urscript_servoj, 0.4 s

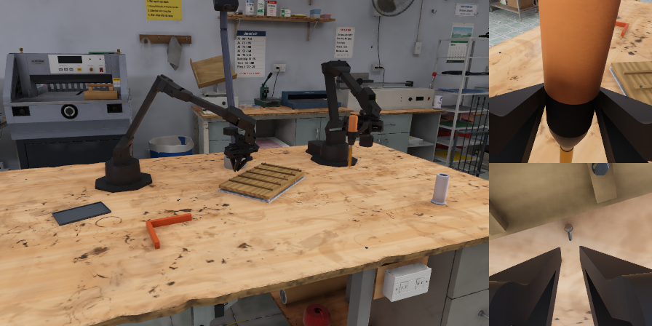R joints 70 32 82 17 83 42, 152 -47 802, -37 -15 -91, 39 -92 0, 12. L joints -6 -17 142 88 60 59, 368 324 957, 47 -82 -31, -87 -50 -1, 30. Camera 1417 -471 1230, -90 33 -29, 34 94 1
servoj([1.2158, 0.5614, 1.4280, 0.3050, 1.4503, 0.7347]) # right
rq_move(207) # right
servoj([-0.1046, -0.3042, 2.4860, 1.5329, 1.0550, 1.0248]) # left
rq_move(139) # left

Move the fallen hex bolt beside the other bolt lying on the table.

servoj([1.2252, 0.6032, 1.4326, 0.2965, 1.4187, 0.6885]) # right
rq_move(179) # left
